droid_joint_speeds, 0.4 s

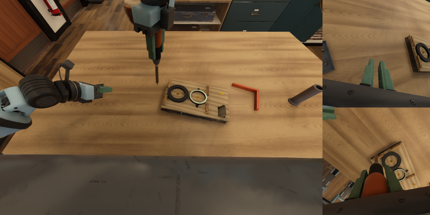R joints 146 5 -102 73 -63 88 5, 531 21 274, 1 1 -100, 86 -51 0, 37. L joints 73 70 -55 126 59 -42 -142, 517 239 105, 60 -47 -65, -42 -87 25, 11. Torso joints 363. Base. Camera 197 1 488, 51 1 -86, 1 -100 0

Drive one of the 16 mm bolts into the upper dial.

[-0.12, 0.22, -0.12, 0.02, -0.11, -0.09, -0.23, 1.00, 0.46, -0.29, -0.08, -0.84, 0.65, -1.10, -0.23, 0.90, 0.002, 0.000, 0.000, 0.000]
